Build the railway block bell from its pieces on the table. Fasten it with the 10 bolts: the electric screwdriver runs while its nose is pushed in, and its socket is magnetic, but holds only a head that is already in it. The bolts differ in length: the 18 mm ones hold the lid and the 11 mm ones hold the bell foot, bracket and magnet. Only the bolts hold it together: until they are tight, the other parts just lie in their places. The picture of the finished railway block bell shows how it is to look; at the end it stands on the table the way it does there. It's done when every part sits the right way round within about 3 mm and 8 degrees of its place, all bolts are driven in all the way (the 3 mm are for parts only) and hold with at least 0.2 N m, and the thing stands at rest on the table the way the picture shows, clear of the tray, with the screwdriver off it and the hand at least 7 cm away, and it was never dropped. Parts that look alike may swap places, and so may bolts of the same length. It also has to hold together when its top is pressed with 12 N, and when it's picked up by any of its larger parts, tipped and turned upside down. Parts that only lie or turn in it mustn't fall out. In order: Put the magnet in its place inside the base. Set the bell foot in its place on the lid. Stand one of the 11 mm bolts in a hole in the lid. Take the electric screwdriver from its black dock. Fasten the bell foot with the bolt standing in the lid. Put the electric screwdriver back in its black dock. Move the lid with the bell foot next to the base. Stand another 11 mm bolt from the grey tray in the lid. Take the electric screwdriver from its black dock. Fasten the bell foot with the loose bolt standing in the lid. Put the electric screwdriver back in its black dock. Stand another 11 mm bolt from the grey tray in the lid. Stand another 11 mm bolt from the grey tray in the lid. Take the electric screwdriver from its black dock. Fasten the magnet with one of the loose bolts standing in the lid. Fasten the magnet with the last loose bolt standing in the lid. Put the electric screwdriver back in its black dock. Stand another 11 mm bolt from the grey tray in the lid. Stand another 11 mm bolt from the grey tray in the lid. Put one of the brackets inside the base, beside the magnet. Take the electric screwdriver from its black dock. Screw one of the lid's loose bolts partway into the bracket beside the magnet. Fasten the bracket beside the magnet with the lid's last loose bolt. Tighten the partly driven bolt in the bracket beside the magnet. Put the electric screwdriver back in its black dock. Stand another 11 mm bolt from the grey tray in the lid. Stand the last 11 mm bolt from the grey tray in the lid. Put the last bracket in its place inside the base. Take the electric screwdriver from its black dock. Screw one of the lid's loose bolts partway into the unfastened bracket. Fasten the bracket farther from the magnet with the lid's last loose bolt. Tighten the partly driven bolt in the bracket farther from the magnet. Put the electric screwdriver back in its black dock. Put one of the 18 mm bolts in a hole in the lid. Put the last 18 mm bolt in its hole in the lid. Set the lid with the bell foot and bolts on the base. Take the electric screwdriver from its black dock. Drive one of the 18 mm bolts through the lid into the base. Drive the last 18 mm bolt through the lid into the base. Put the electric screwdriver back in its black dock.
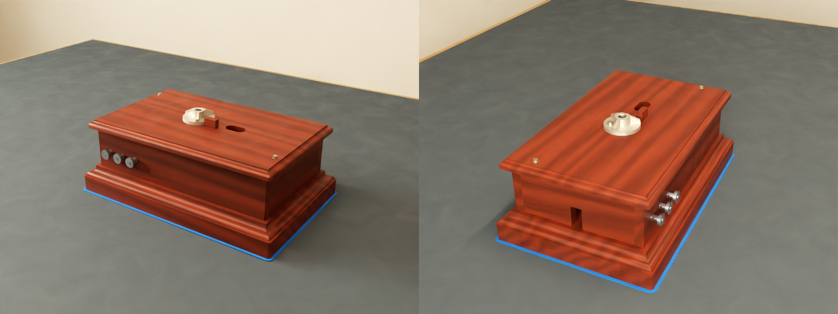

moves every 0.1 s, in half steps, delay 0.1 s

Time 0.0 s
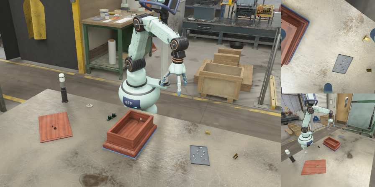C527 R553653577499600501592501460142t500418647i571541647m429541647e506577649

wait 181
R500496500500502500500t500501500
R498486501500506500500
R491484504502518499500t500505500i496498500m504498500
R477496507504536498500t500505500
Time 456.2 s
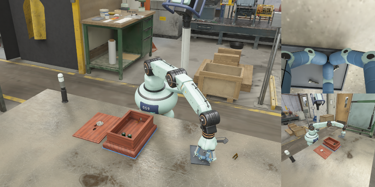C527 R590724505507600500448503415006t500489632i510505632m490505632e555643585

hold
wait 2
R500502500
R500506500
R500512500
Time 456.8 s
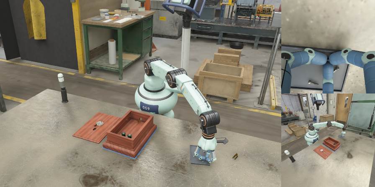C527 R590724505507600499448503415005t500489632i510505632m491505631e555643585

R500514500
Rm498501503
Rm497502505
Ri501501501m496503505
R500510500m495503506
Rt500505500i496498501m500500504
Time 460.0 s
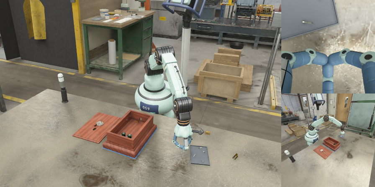C527 R555709510509599488417501444000t500491633i508504633m495502630e532607595

R413476510495532494500i488493490m509495494
R413474510496532493500t500509493m509495493
R412474513497532495500t500510493i487493489m510495493
R412476513497532495500t500510492i486492488m510494492
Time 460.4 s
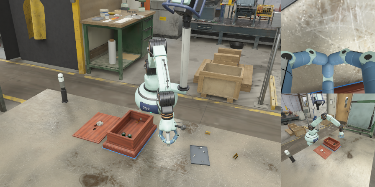C527 R535703513510598482406504467000t500491633i508504633m495502630e523599601

R414478512496530493500t500511492i486492487m511494491
R413480510494530492500t500511491i485491486
R411480511495528494500i484491485m512493490
R410478512496528493500
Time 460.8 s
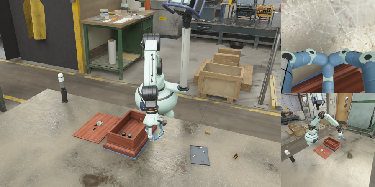C527 R516699515511596476401508490000t500491633i507504633m496502630e515594606

R418478510496524493500
R425482511496522493500
R439488508497518495500
R452496506498514496500
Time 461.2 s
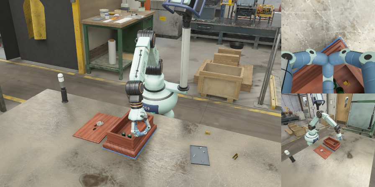C527 R499694518512595471401514507000t500491633i507504633m496502630e508592610

R469504505498512496500
R481508503499510498500
R492506502
Rt500512491m512493491
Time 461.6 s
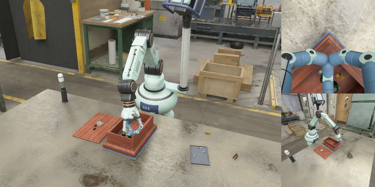C527 R492695518511595469402516515000t500491633i507504633m496502630e506592610

R500500500500500500500
hold
hold
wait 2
R500500500499500498500
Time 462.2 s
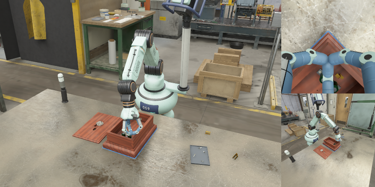C527 R492695518511595469403516515000t500491633i508504633m496502630e506592610

R499504498t500510492i487493488m510494491
R499512494t500508493i488493490m509495493
R499516489t500507494i490494491m508496494
R498518487i490495492m507496495
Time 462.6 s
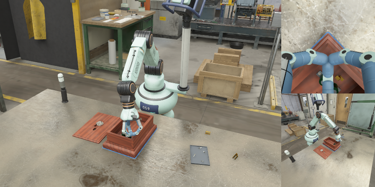C527 R492697517512594469403517515000t500491633i508504633m496502630e506594609

R498516492t500506495i491495493m506497496
R498512496
R499508498i492496493m505497496
hold
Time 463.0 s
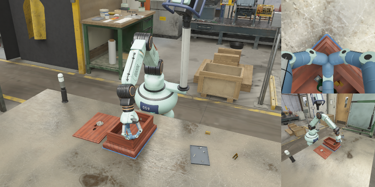C527 R492700516512594469403517515000t500491633i508504633m496502630e505596607

R500502500t500503497i495497496m503498498
R500502500t500501500i499499500m501500500
R500502500t500498500i502501500m499501500
Rt500497500m498502500
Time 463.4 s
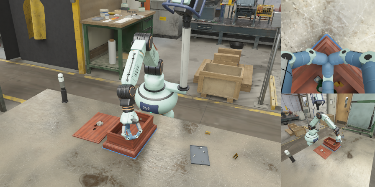C527 R492700516512594469403517515000t500490633i508504633m496502630e505596607

Ri502501500
Rt500499500
Rm498500501
hold
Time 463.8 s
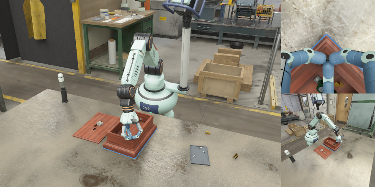C527 R492700516512594469403517515004t500488633i510505633m494503630e505596607

R499500503
hold
R499500503m499501501
Rm498502501
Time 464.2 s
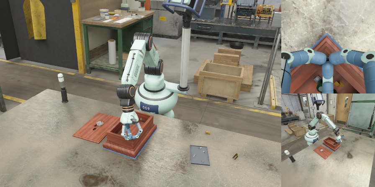C527 R492700516512594469403517515005t500488633i510505633m493503631e505596607

hold
R499500503i500501500m498502502
hold
hold
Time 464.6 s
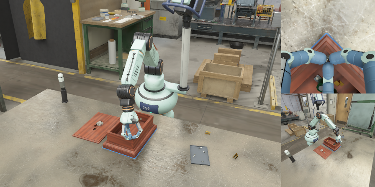C527 R491700517512594469403517515006t500488633i510506633m491505632e505595608

hold
R500502500
hold
hold
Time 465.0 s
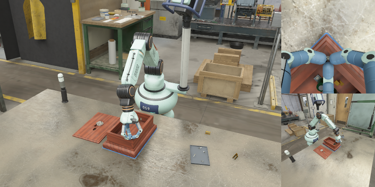C527 R491700517512594469403517515007t500488633i510506633m491505632e505595608

Rm499500501
Rm498500501
hold
Rm498501501
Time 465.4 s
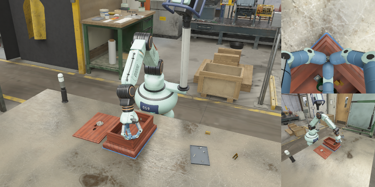C527 R491700517512594469403517515007t500488633i510506633m491505632e505595608

R500502500
R499504503
R499506503
hold
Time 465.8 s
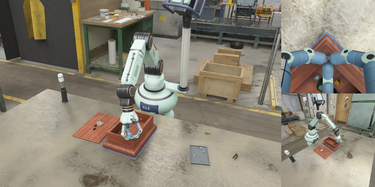C527 R491701517512594469403517515007t500488633i510506633m491505631e505595608

hold
Rt500501500m498502502
hold
Rm498502503
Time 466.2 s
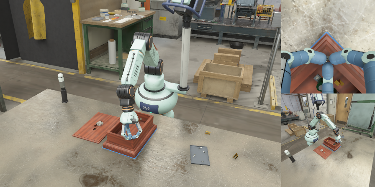C527 R491701517512594469403517515006t500488633i510506633m491505631e505595608

Rt500505500i495497500m503499502
hold
Rt500500499i499500500m504499501
Rt500501499i498499499m502499500
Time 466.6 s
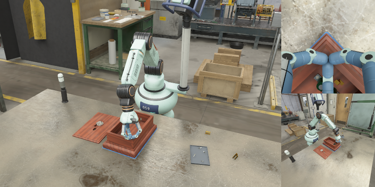C527 R491700518512594469403517515003t500490633i509505634m493504632e505595608

Rt500504497i495497496m502499498
Rt500506498i494496496m503498498
Rt500506497i493496496m503498498
Ri493495495m503498498
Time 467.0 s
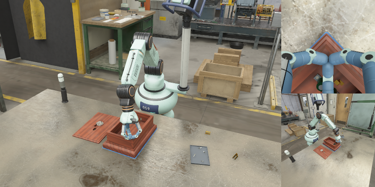C527 R491700517512594469403517515001t500491633i508505633m494503631e505595608

Rt500506496m504498497
Ri492494494
hold
hold
R499502498
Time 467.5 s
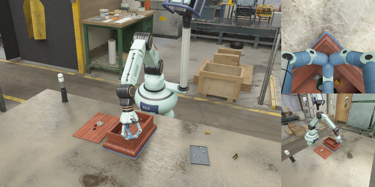C527 R491700517512594469403517515001t500491633i508505633m494503631e505595608

R499494498
R500482500
R500470500t500506496m504497498
R496462513
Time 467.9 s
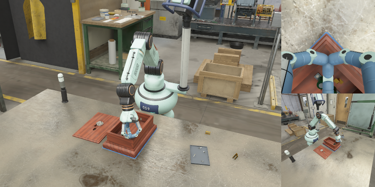C527 R491697517512594469403517515000t500491633i507504633m494503631e505594609

R486462543
R477466570502502499500
R472476586
R469484594500502500500
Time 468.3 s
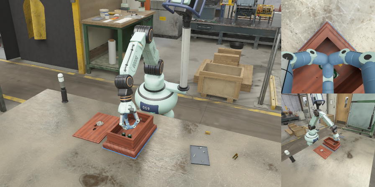C527 R486689534512594469403518516000t500491633i507504633m494503631e506585620

R469490594500502500500
R469494594502502499500i493495493m503497498
R468496592502502499500t500506495
R470500591502502499500
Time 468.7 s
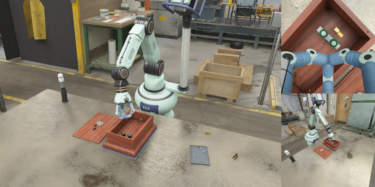C527 R480688552512594468403518517000t500491633i507504633m494503631e507576633

R471506593503504501500
R471512593
R469520594
R467530590502502499500
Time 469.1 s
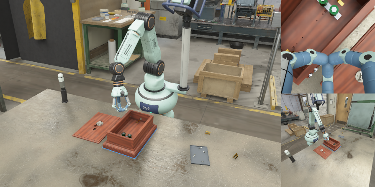C527 R474690573511594468403518519000t500491633i507504633m494503631e508572642

R469540585m503498499
R473548581503502501500
R475556580501504502500
R477558574t500507495
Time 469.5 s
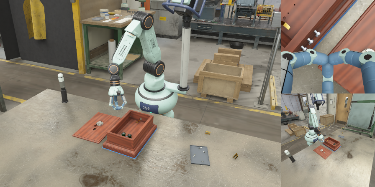C527 R467701591511594467404518521000t500491633i507504633m494503631e504573643

R477554565
R481548552503500501500
R488548542503502501500
R492540529
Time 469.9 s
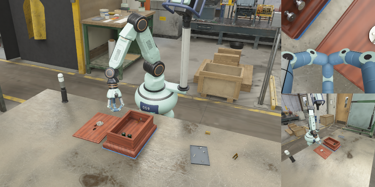C527 R463712603510594467404518522000t500492633i508504633m494503631e495577641

R495530516
R497522508m502497499
Ri492495493
hold
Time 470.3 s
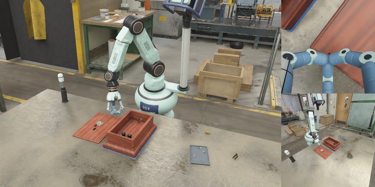C527 R462717605510594467404518523000t500492633i507504633m494502631e491579639

hold
hold
Rt500507494
hold
Rm502498499
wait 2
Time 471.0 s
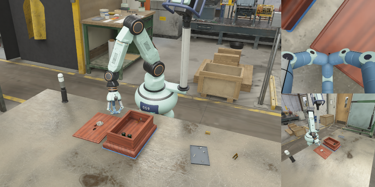C527 R462717605510594468404518523000t500492633i507504633m494502631e491579639

hold
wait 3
Rm502498500
hold
hold
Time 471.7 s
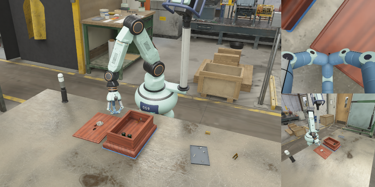C527 R462717605510594468404518523000t500492633i507504633m494502631e491579639

hold
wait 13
Rm502499500
hold
Rt500506496i492496494m506498496
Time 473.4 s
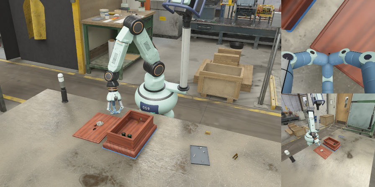C527 R462717605510594468404518523000t500492633i507504633m494503631e491579639

R498500505
R498500510
R499500507
R499500503
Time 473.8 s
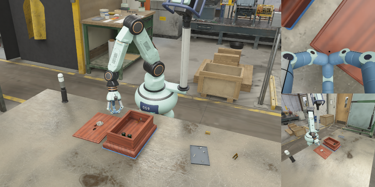C527 R462716606510594467404518522000t500492633i507504633m494503631e491579640

hold
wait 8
R500504496
R500508491
R501510488
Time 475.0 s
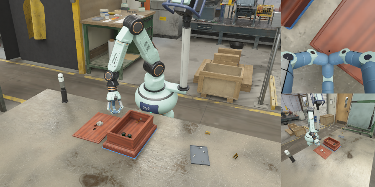C527 R462717606510594468404518523000t500492633i507504633m494503631e490579639

R499510489498500501500
R499508494
hold
R500502500
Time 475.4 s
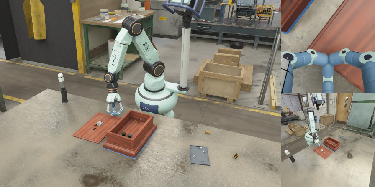C527 R462719604509594467404518522000t500492633i507504633m494503631e489580638

hold
hold
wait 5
R501502502
R501504502
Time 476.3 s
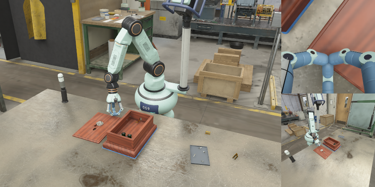C527 R462719604509594467404517522000t500492633i507504633m494503631e489581638

R500504500
R500504500
R500504500
R500504500
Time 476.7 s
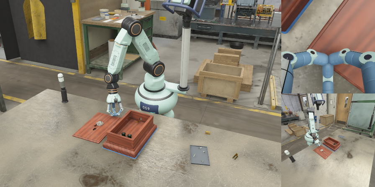C527 R462720604509594467404517522000t500492633i507504633m494503631e488581637

hold
R500502500
R500502500
R500502500
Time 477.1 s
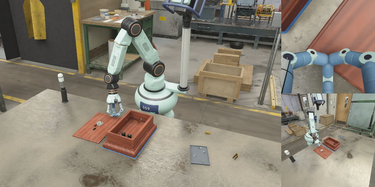C527 R462721604509594467404517522000t500492633i507504633m494503631e488582637

R500502500
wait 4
Rt500504497i494497496m504498498
Rt500501499i498499499m501499499
Rt500499500i501501500m499501500
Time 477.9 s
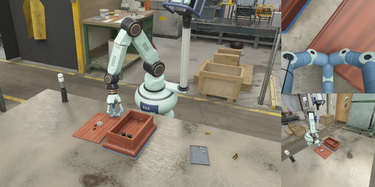C527 R462721604509594467404517522000t500492633i508504633m494503631e488582637

Rt500496500i503502500m497502500
Rt500494500i505503500m495503500
Rm495503501
hold
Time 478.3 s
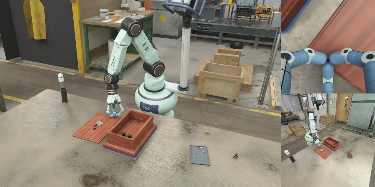C527 R462721604509594467404517522009t500487633i511506633m490505631e488582637

Ri501501499
Rt500496499i504502499m495503501
R500496500
R500494500
R500496500t500499500i501501500
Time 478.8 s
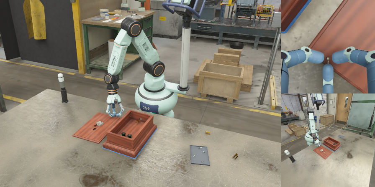C527 R462720604509594467404517522019t500483632i515508632m485508632e488581637

hold
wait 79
R500498500
R500492500504496503500
R500488500507490505500t500501500m501500500
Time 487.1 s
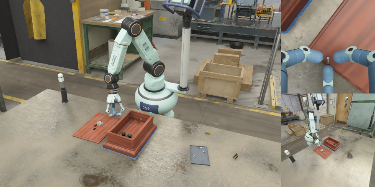C527 R462720604509594467404517522020t500482632i515509632m484509633e489581637

R501488497513478509500t500503499i497498498m503498498
R503488496520466512500t500505497i494496496m506497496
R503490496523460515500t500506497i492495495m508496495
R501490497525460514500t500499501i501501502m499501502
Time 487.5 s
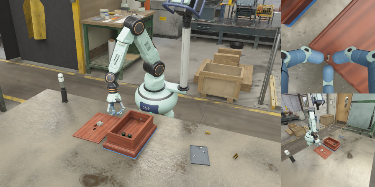C527 R463717604507598480400508504012t500486631i512507630m488507630e494579637

R501490497521464512500
R501492497518470509500
R500496500514478506500
R497498499511486504500
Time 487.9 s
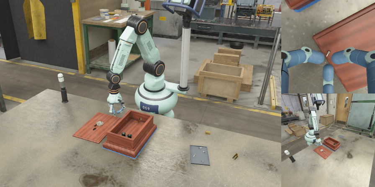C527 R462715604501600497402501479016t500484632i514508632m486508633e497578635

hold
hold
hold
hold
hold
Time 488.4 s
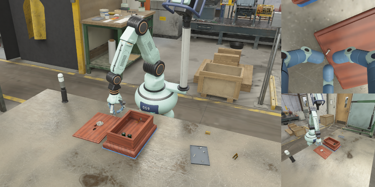C527 R462715605500600501403501475017t500484632i514508633m486508633e497579634

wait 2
R500508500500498500500
R499522498
R501530497500498500500
R501528497
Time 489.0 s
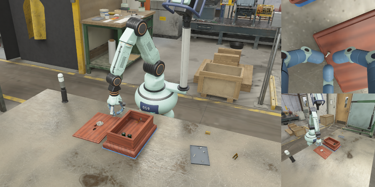C527 R462719604500600501404501474017t500484632i514508633m486508633e495581632

R500518500
R500508500
hold
hold
